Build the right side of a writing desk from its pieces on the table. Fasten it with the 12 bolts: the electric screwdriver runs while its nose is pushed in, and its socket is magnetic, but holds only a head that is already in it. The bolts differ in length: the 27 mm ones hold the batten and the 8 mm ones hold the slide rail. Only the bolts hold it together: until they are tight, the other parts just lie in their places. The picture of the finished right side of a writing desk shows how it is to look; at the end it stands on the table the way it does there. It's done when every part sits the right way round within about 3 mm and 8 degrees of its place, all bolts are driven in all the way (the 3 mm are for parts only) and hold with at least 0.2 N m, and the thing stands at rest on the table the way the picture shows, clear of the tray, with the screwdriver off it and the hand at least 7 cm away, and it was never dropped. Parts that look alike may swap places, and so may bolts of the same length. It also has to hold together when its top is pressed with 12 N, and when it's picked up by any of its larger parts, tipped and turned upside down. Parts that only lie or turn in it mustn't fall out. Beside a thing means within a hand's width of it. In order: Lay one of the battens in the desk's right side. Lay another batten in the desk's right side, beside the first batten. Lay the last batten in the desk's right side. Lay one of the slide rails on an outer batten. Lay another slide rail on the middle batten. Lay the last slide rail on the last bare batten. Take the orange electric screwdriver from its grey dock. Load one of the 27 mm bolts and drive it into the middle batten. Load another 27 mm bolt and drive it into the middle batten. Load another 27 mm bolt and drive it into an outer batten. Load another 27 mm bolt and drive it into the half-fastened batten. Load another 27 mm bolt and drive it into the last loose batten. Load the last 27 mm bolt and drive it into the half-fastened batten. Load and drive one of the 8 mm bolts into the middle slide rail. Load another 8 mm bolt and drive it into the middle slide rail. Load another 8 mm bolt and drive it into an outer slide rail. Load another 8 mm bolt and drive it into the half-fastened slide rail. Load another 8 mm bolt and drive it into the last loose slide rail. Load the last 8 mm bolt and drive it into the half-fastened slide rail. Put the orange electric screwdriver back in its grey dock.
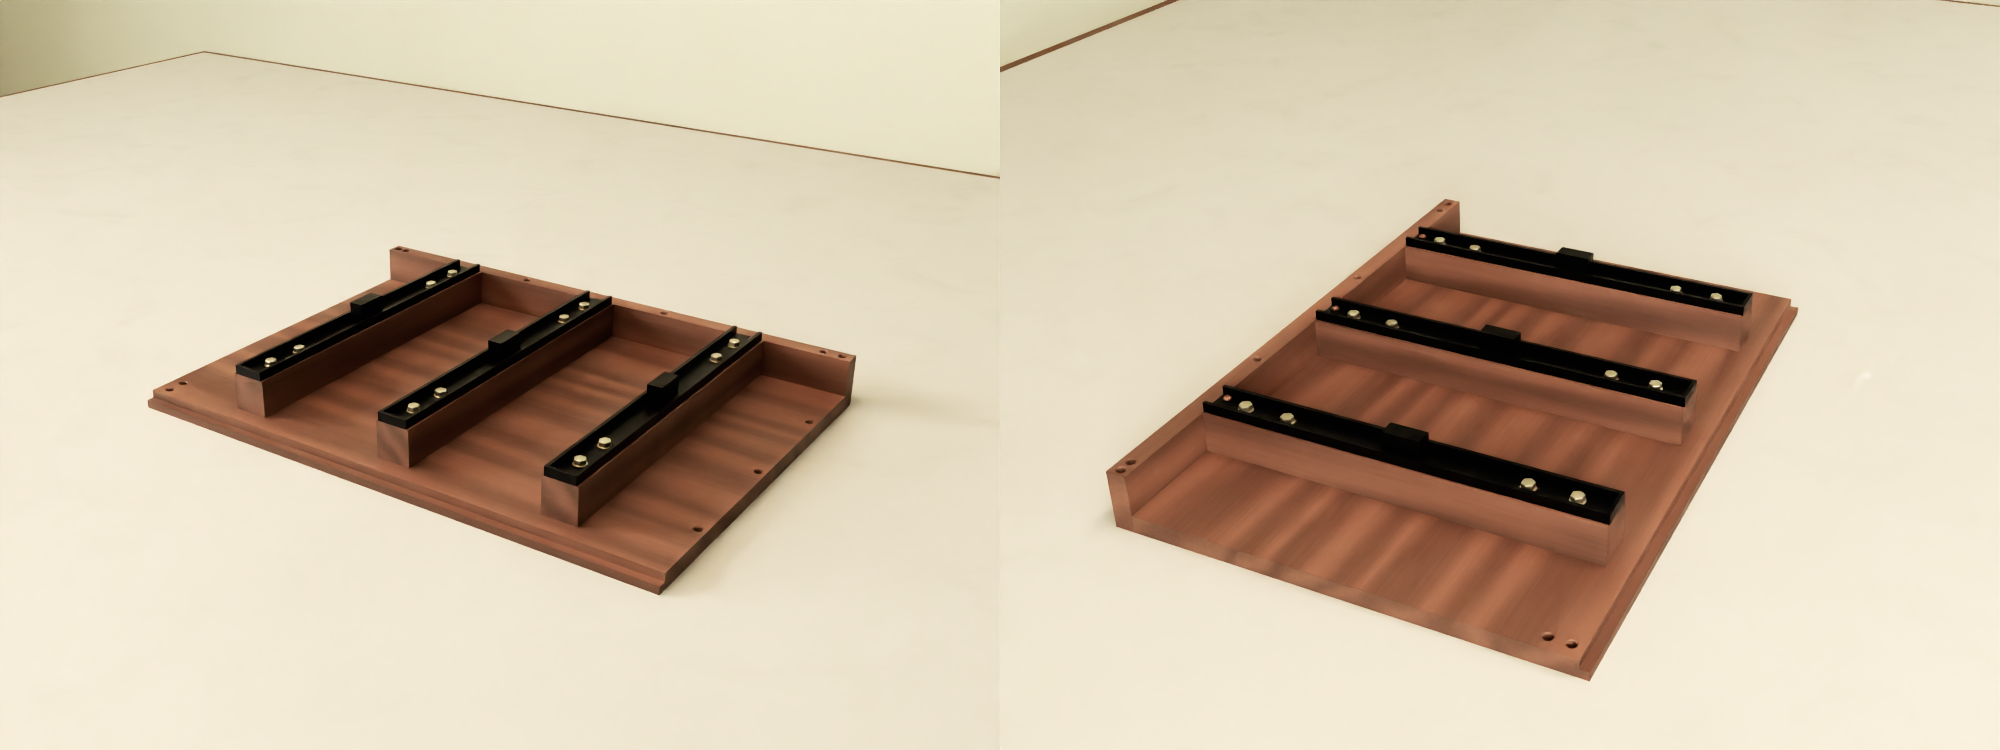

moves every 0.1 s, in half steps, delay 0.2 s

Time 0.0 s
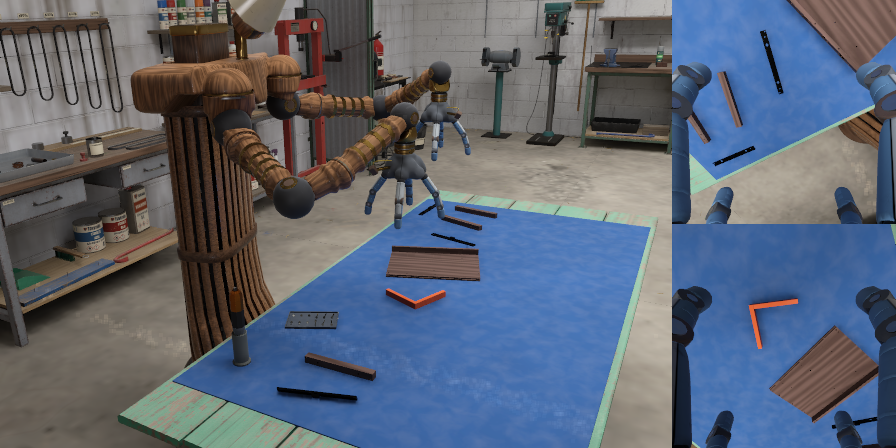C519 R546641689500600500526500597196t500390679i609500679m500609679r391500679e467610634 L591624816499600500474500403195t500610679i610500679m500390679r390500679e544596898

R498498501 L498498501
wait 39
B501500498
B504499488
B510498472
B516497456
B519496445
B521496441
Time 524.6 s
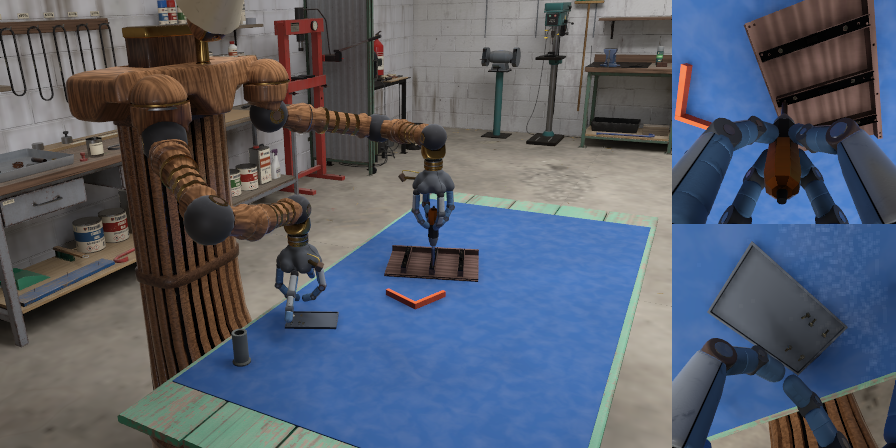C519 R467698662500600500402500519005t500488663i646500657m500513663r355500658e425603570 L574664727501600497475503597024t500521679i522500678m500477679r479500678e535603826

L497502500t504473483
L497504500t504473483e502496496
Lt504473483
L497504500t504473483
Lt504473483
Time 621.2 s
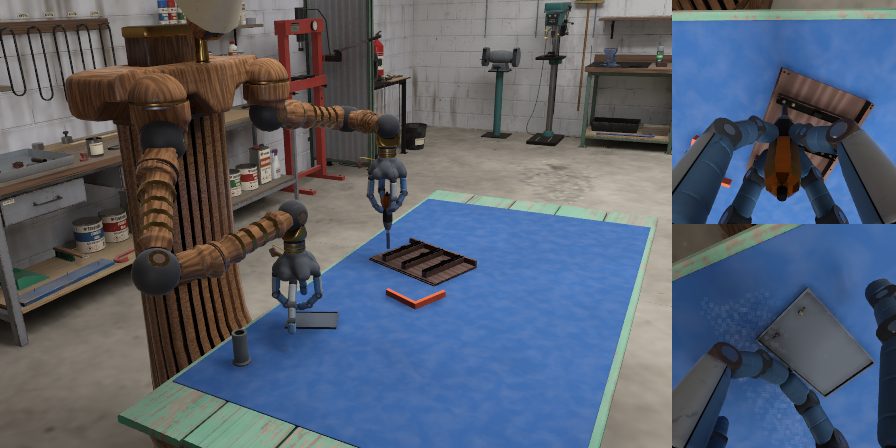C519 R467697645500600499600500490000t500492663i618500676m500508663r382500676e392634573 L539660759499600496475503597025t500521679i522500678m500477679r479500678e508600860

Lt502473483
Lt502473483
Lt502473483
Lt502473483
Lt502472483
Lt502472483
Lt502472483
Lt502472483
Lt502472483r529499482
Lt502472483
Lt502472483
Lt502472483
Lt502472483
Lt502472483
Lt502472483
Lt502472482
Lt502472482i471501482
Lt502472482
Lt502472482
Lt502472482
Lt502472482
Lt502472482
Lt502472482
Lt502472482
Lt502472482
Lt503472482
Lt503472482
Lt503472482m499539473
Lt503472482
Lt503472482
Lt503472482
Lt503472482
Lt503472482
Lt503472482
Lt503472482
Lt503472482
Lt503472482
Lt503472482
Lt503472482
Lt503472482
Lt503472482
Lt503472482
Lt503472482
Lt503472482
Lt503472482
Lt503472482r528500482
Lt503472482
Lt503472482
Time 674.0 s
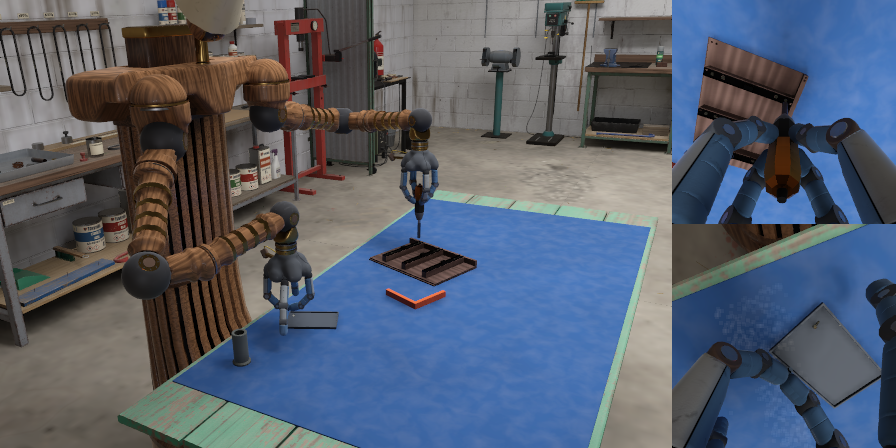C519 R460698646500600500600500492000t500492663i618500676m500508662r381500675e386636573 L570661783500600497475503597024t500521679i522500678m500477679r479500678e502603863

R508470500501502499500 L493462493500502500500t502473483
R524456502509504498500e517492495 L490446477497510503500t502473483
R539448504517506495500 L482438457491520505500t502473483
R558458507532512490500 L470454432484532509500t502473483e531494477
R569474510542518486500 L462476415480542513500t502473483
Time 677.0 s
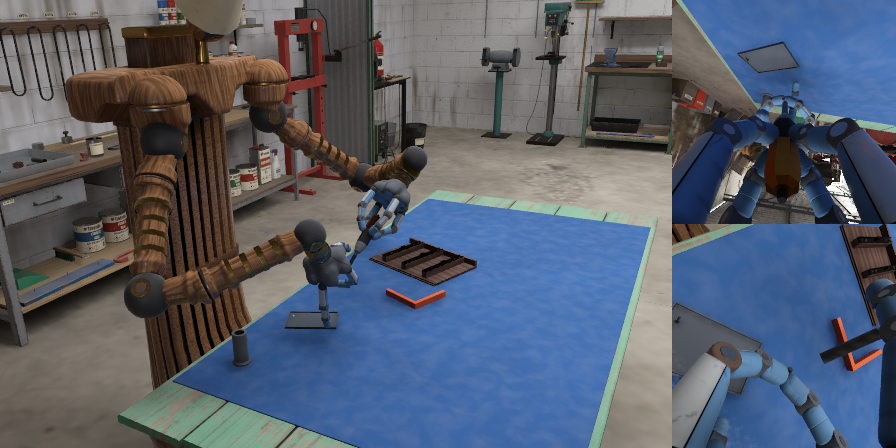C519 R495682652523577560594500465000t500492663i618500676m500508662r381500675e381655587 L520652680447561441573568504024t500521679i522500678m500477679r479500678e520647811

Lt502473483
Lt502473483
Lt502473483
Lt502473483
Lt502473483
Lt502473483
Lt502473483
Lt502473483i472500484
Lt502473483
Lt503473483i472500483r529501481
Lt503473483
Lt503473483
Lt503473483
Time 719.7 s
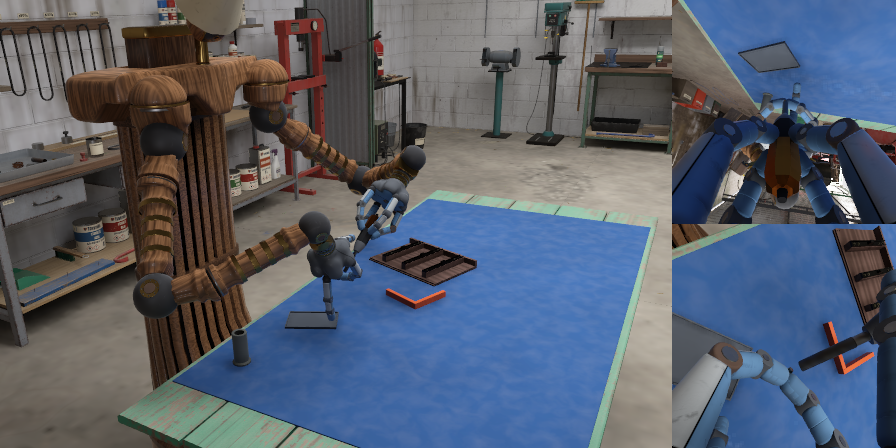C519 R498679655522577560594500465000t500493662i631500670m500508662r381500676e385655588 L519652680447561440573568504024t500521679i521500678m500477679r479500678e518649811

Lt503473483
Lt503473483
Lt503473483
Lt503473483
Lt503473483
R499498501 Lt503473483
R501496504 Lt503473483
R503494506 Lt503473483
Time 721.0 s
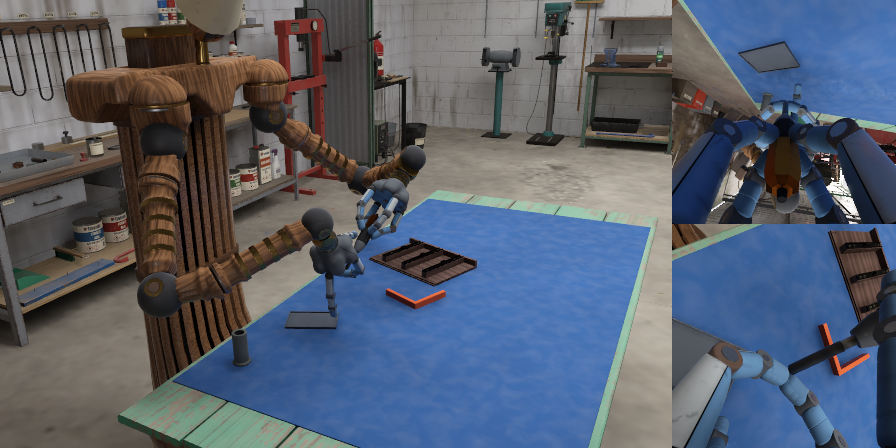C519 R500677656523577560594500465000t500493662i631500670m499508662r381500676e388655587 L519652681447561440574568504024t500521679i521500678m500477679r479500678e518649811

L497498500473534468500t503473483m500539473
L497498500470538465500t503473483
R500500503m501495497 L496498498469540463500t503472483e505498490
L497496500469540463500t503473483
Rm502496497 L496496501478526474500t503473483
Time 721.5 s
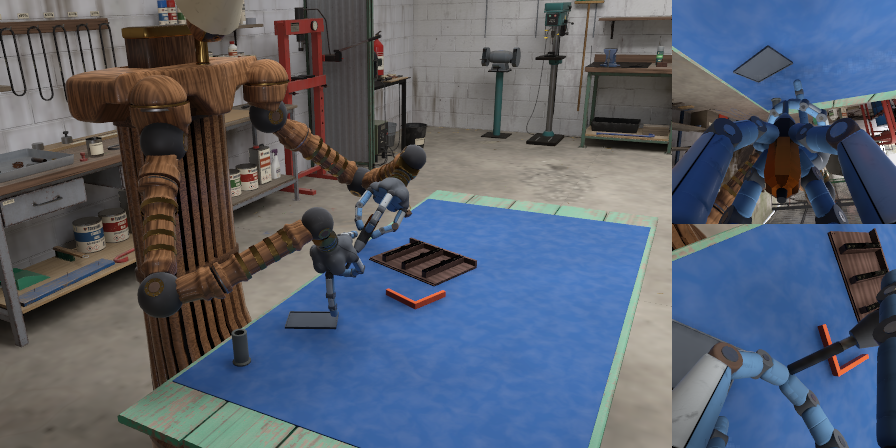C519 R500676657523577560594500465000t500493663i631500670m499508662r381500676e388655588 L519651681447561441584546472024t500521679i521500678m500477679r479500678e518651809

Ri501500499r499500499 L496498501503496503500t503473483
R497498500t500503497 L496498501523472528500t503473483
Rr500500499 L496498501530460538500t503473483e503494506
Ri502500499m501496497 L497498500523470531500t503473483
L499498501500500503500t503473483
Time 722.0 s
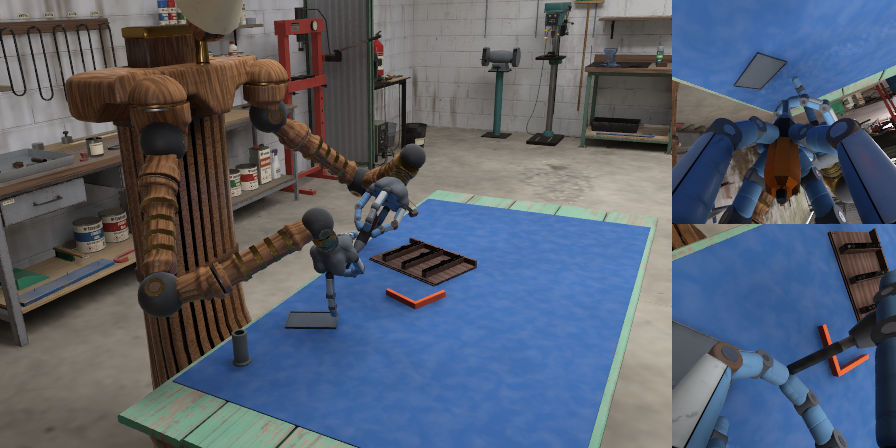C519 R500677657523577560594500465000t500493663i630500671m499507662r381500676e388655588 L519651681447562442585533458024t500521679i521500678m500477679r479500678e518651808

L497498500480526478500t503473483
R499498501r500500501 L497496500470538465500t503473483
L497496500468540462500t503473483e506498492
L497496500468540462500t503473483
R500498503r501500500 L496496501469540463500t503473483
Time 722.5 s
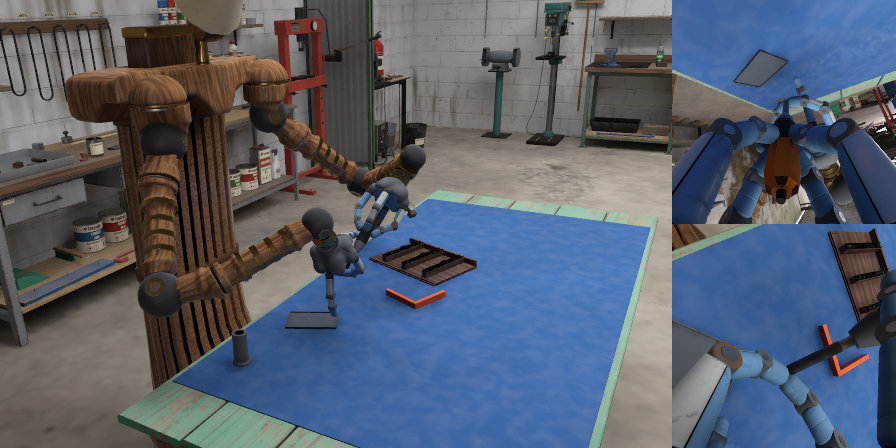C519 R500677657523577560594500465000t500493663i630500670m500507662r381500675e388655588 L519651681447562442584532457024t500521679i521500678m500477679r479500678e518651808

L496496501469540463500t503473483
L497498500474534469500t503473483
R499496501 L497498500485518484500t503473483
Lt503473483
R499498501 Lt503473483r527501483
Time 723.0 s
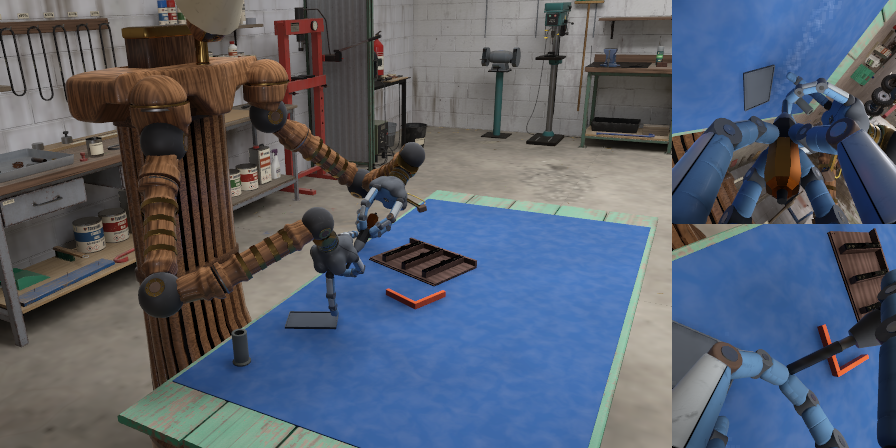C519 R500677657523577560594500465000t500493662i631500670m499507662r382500676e389655588 L519651681448564443566488426024t500521679i521500678m500477679r479500678e518651807

Rm502496497 L497500500501500501500t503473483
Lt503473483
Lt503473483
Lt503473483
Lt503473483
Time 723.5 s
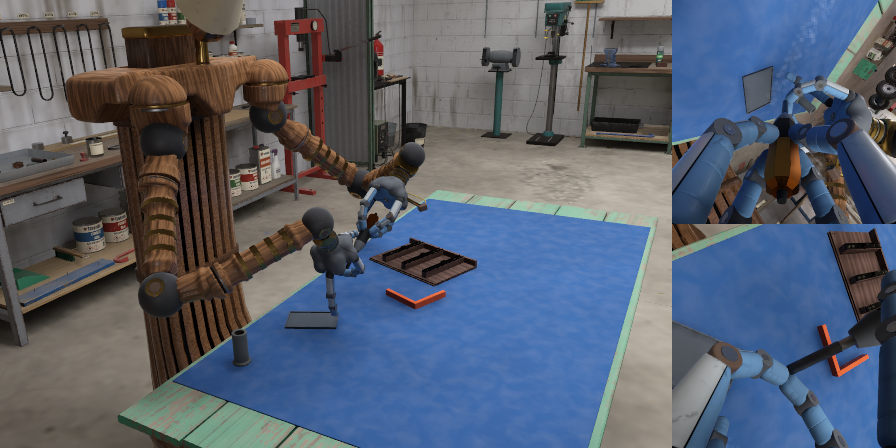C519 R500676657523577560594500465000t500493662i631500670m499507662r382500676e389655588 L519651681448564443564485425024t500521679i521500678m500477679r479500678e518652806

R497498500 Lt503473483
Lt503473483
R496502498 Lt503473483
R493506495 Lt503473483
R489510491 Lt503473483
R485516484e483498499 Lt503473483
R482518478m499496497r499500500 Lt503473483
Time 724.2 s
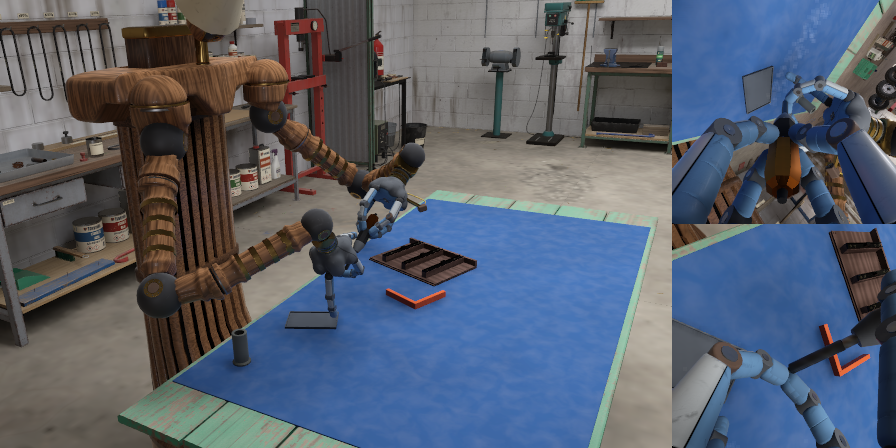C519 R499678656523577560594500465000t500493662i631500670m501507662r382500676e388655588 L519651680448564443564485425024t500521679i521500678m500477679r479500678e518652806

R484518480 Lt503473483
R489514485 Lt503472483
R495508491r501500500 Lt503472483
L499496501t503472482r527500483
Lt503472482
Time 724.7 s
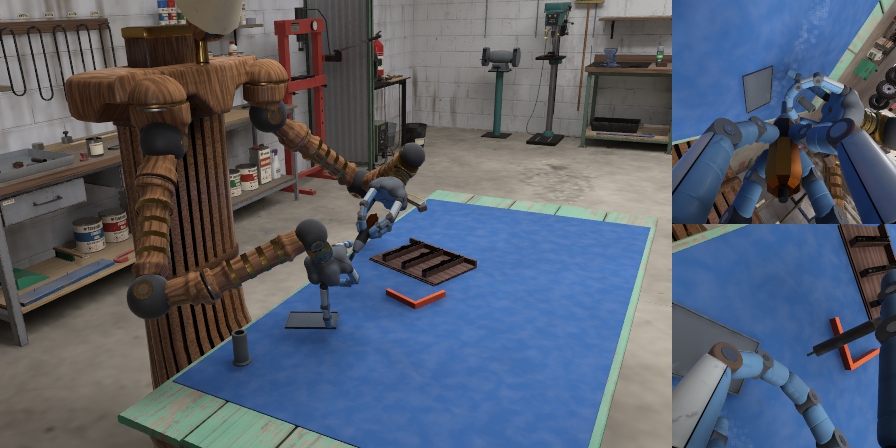C519 R496682651523576560594500465000t500493662i631500670m501507662r381500676e382656589 L519651680448564443564486425024t500521679i521500678m500477679r479500678e518652806

Lt503472482
Lt503472482
Lt503472482
Lt503472482
Lt503472482
Lt503472482
Lt503472482
Lt503472482
Lt503472482
Lt503472482i471500481
Lt503472482
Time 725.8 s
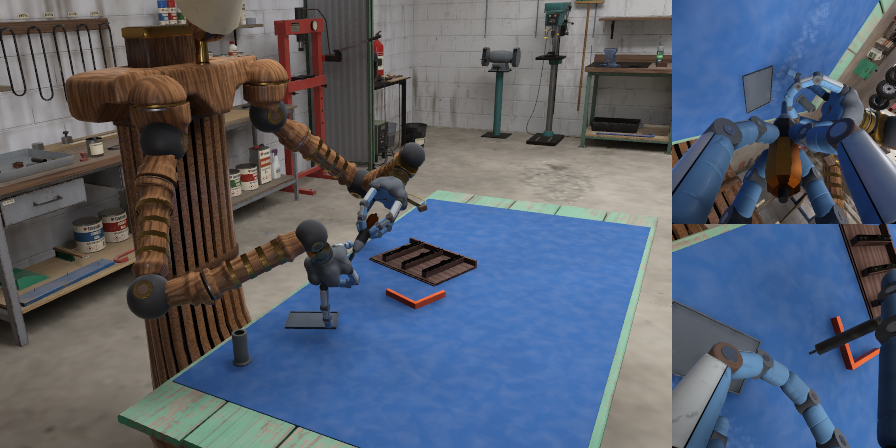C519 R496682651523577560594500465000t500493662i631500670m501507662r382500676e381656589 L519651680448564443564486425024t500521679i521500678m500477679r479500678e518652806

Lt503472482
Lt503472482
R489496494t500500499i503500498m499499498r495500498 L507490507t503472482i471500482
R478490482t500499500i507500494m499500499r485500492 L518482516500498500500t503472482e514482509
R463482463499500501500t500495501i511500491m499505501r476500484 L536470530508492503500t503472482
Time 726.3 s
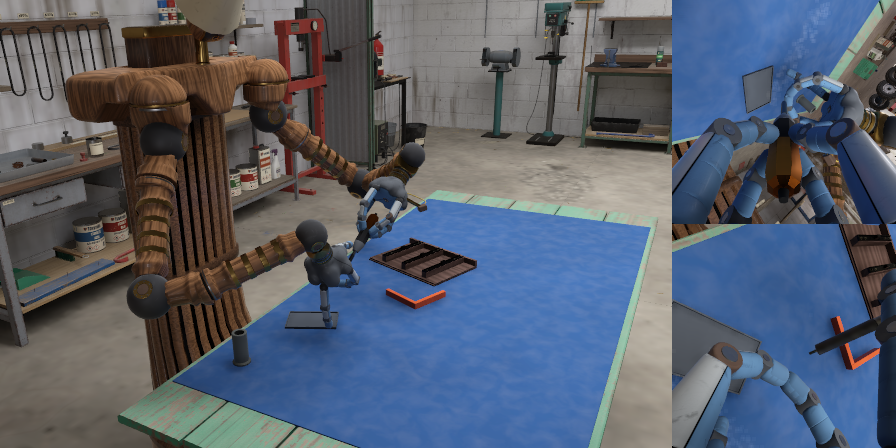C519 R496682651523577560594500465000t500493662i631500670m501507662r382500676e381656589 L519651680448564443564486425024t500521679i521500678m500477679r479500678e518652806

R448476444496500504500t500494501i508500493m499506501r478500484 L556464543519482509500t503472482
R443468430493500504500t500496501r487500490e453466473 L569470554533468516500t503472482e533440530
R442464423490500504500m500503501r494500495 L571482562544454522500t503472482
R444466418488500505500m500501501 L570490561550446522500t503472482
R445468420488498505500 L567494555550442522500t503472482e531428528
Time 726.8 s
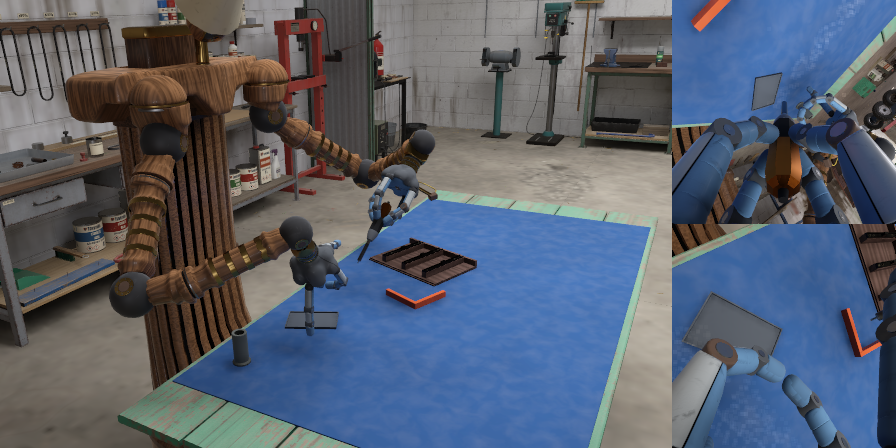C519 R487678641522578558594500465004t500488663i636500666m500511662r358500660e371652585 L529645688450567445572497431024t500521679i521500678m500477679r479500678e524642812

R444470416488498505500 L569496551549438520500t503472482
R441468413487500507500e456450473 L570498555547438516500t503472482
R440466414487500507500 L570496558546436515500t503472482
R440464414488498505500 L568492559543432512500t503472482
R443464414488498505500e463448480 L567492561539432510500t503472482e513438520
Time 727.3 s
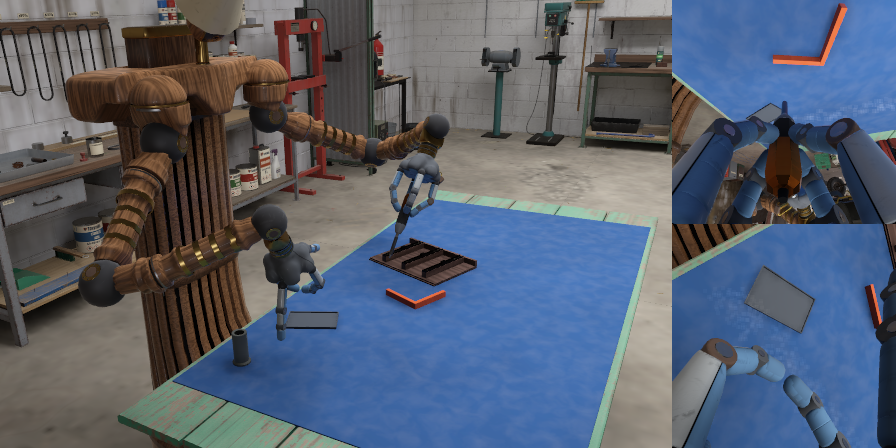C519 R470669616519586548593500464006t500487663i636500666m500513663r354500657e357641579 L551644706463583458592538494024t500521679i521500678m500477679r479500678e531624821

R447466413487500507500 L567494561538430509500t503472482
R444468416487500507500 L570496561535428506500t503472482i471501482
R441470418488500505500 L568498559535428503500t503472482e509448510
R441468421488500505500 L568496559533426500500t503472482
R442466423487500507500e468450489 L567492558528424498500t503472482
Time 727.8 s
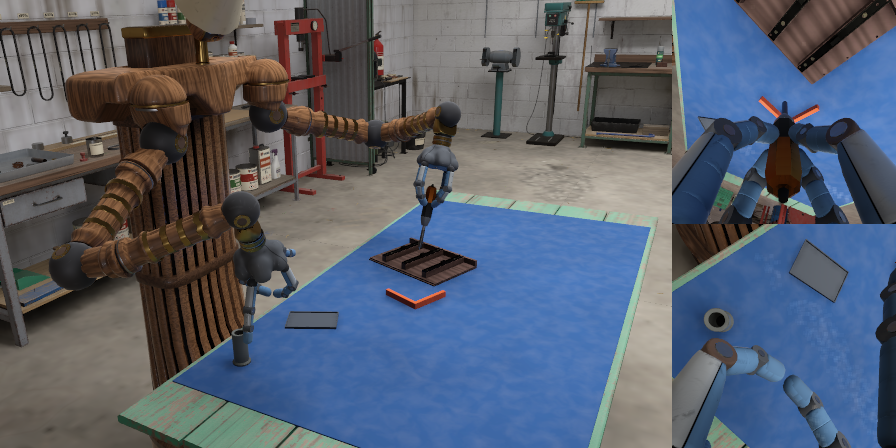C519 R455661594515591539594500465006t500487663i636500666m500513663r354500657e345628575 L570644721476593471572537559024t500521679i521500678m500477679r479500678e533608827

R444466424487500507500 L564492558526424495500t503472482
R444464424486500505500e464438490 L564494558526426493500t503472482e507460502
R441464421487500504500e455416490 L559508552520432492500t503472482
R435466418488500505500e455408493 L549526544516442491500t503472482
R435466415487500507500e460408498 L530536530510464493500t503472482
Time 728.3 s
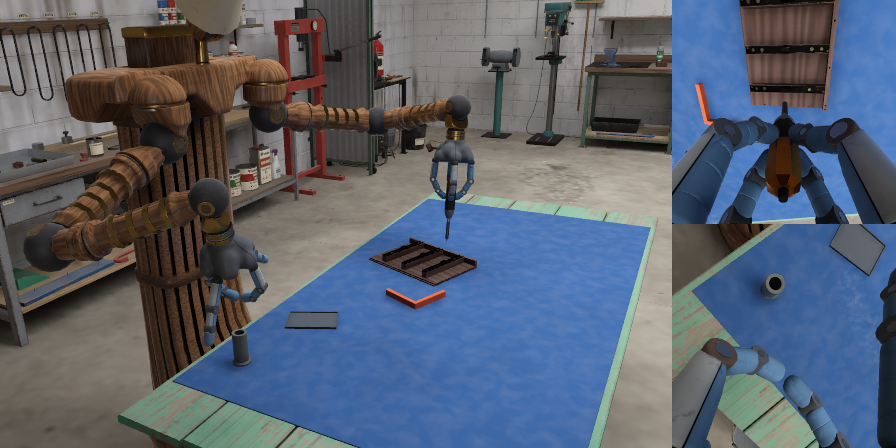C519 R439652571511595528594500465006t500487663i636500666m500513663r354500657e333615573 L590644738492599487511514599024t500521679i521500678m500477679r479500678e535597829

R440468414486500505500e472428502 L512534513t503472482
R444472416487500504500 L501522504500498497500t503472482
R448472420487500504500e487466501 Lt503472482
R444468421486500505500 L497496500t503472482
R441464424486500505500 Lt503472482
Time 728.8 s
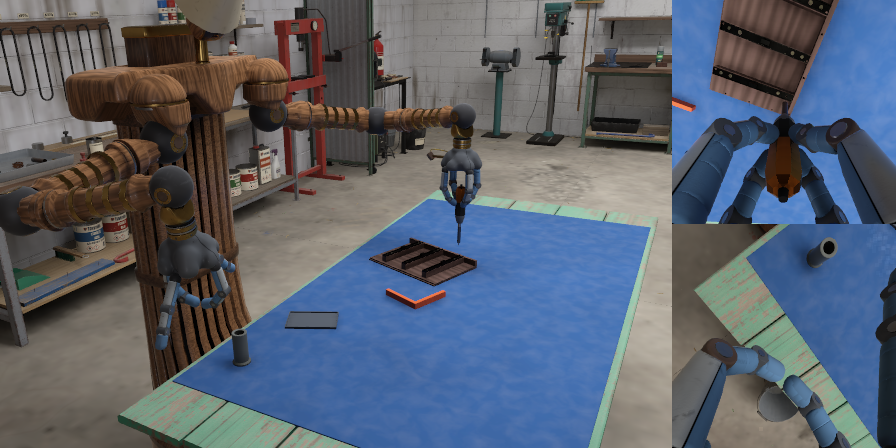C519 R421642545506598516594500465006t500487663i636500666m500513663r354500657e323595574 L600652747500600496475504597024t500521679i521500678m500477679r479500678e534598830

R442462423486502505500e493462501 Lt503472482
R444464421487502507500 Lt503472482
R448484429488500505500 Lt503472482
R456510440490500504500e494496503 Lt503472482
R470526462491500502500 Lt503472482
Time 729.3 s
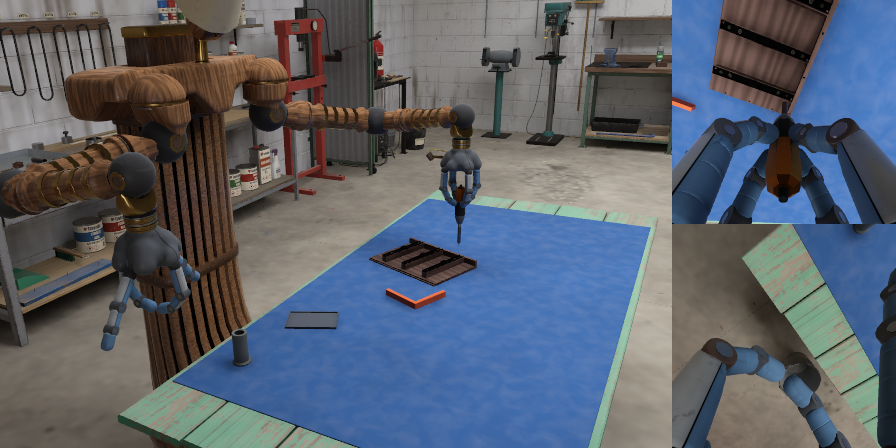C519 R407634524502600506594500465006t500487663i636500666m500513663r354500657e319584575 L599652746500600496475504597024t500521679i521500678m500477679r479500678e534598830

R489530485 Lt503472482
R499520499 Lt503472482
Lt503472482
R500500503 Lt503472482
Lt503472482
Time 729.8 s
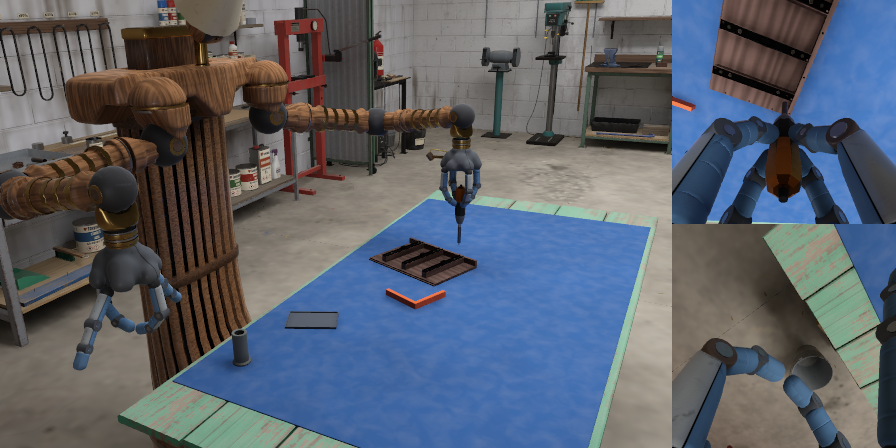C519 R399638512500600500594500465006t500487663i636500666m500513663r354500657e317586575 L599652746501600496475504597024t500521679i521500678m500477679r479500678e535599830

Lt503472482
Lt503472482
Lt503472482
Lt503472482
Lt503472482
Lt503472482
Lt503472482
Lt503472482
Lt503472482
Lt503472482
Lt503472482
Lt503472482
Lt503472482
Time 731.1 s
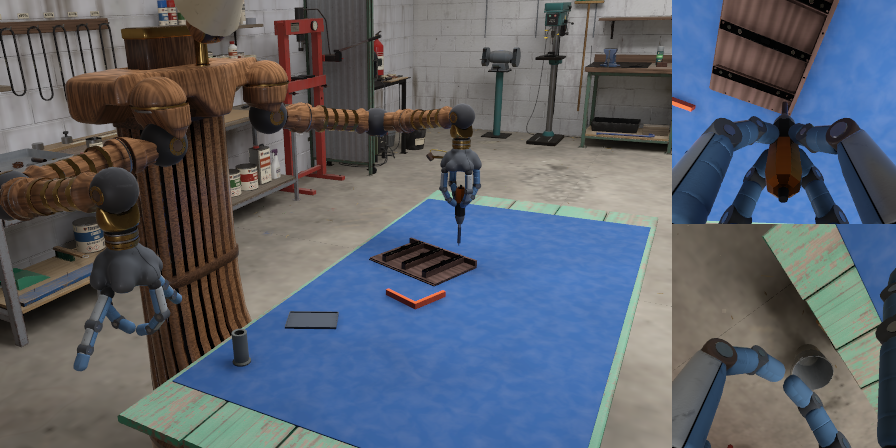C519 R399639512500600500594500465006t500487663i636500666m500513663r354500657e317586576 L599652746500600496475504597024t500521679i521500678m500477679r479500678e535599830

L498498504t503472482
L500510506t503472482
L500524506t503472482
L498534507t503472482
L498538507t503472482
L498532504t503472482
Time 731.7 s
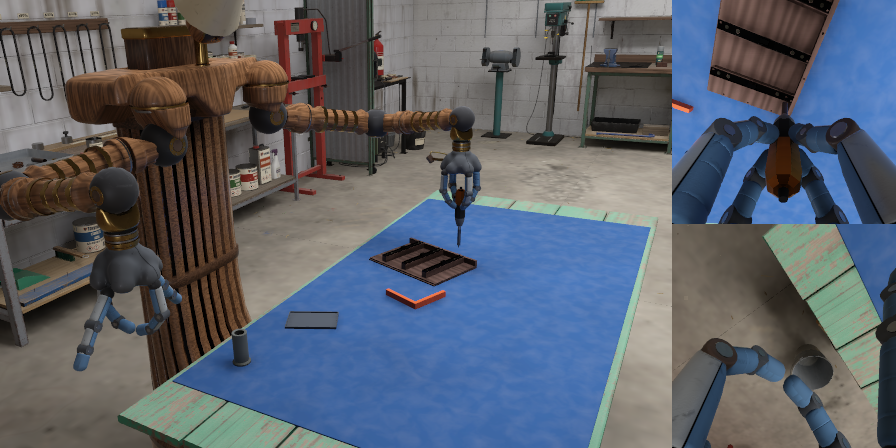C519 R399639512500600500594500465006t500487663i636500666m500513663r354500657e317586576 L599655747500600496475504597024t500521679i521500678m500477679r479500678e534601830

L499520501t503472482
Lt503472482
Lt503472482
Lt503472482
Lt503472482
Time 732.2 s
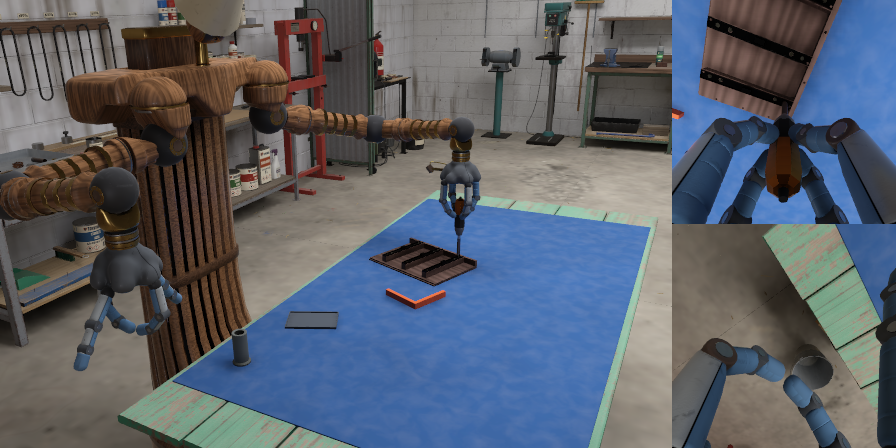C519 R399639512500600500594500465006t500487663i636500666m500513663r354500657e317586576 L600663747500600496475504597024t500521679i521500678m500477679r479500678e533605830

Lt503472482
L500498503t503472482
Lt503472482
L499498501t503472482
L499498499t503472482
L500500500t503472482
L500502500t503472482
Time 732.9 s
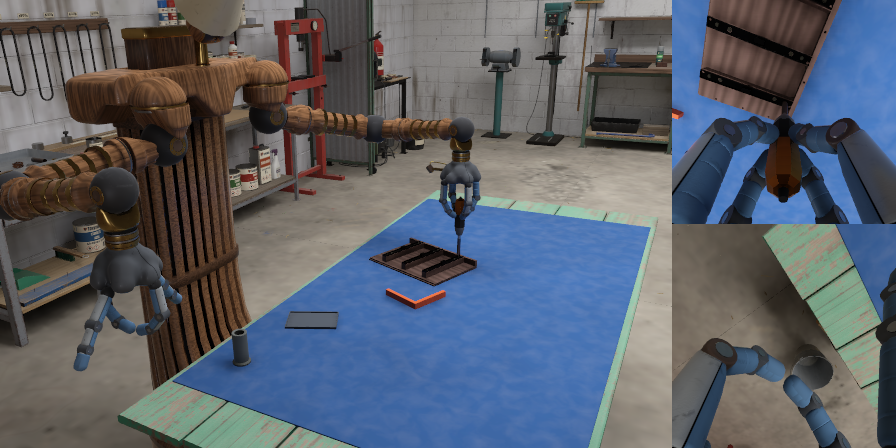C519 R399639512500600500594500465006t500487663i636500666m500513663r354500657e317586576 L600663747500600496475504597024t500521679i521500678m500477679r479500678e533605830

L499502501t503472482
L497502503t503472482
L497502503t503472482
L499502501t503472482
Lt503472481
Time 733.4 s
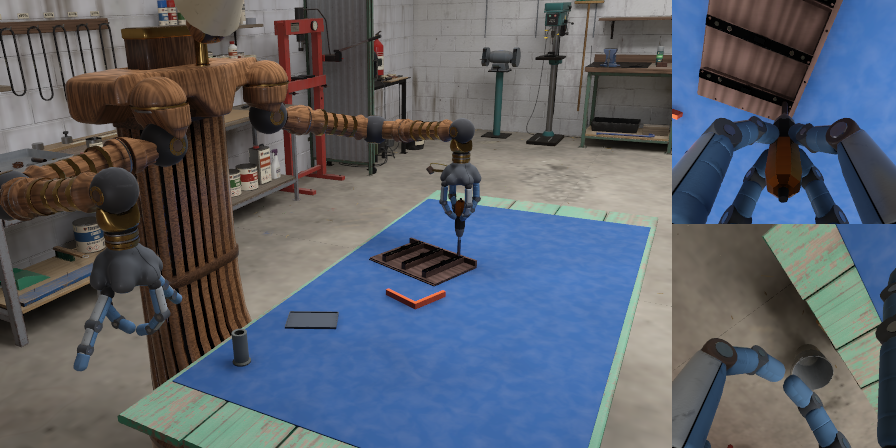C519 R399639512500600500594500465006t500487663i636500666m500513663r354500657e317586576 L600664747500600496475504597024t500521679i521500678m500477679r479500678e533606830

Lt503472481
Lt503472482
Lt503472482
Lt503472482
Lt503472482
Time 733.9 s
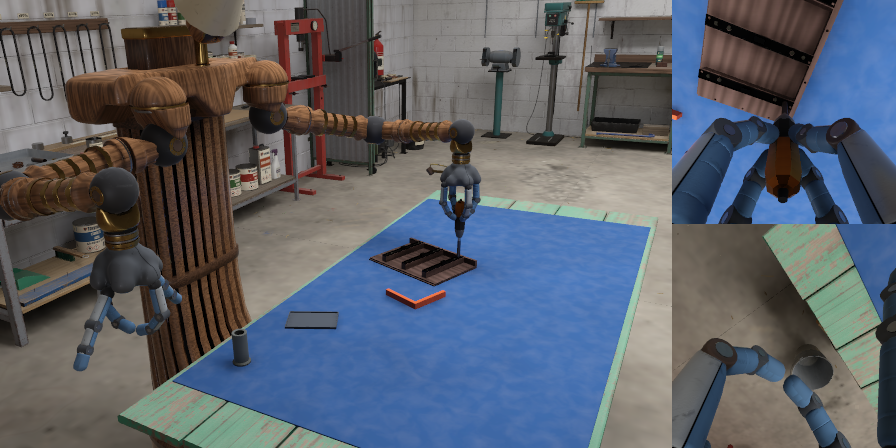C519 R399639512500600500594500465006t500487663i636500666m500513663r354500657e317586576 L600665747500600496475504597024t500521679i521500678m500477679r479500678e533606830

Lt503472482
Lt503472482
L500496503t503472482
Lt503472482
Lt503472482
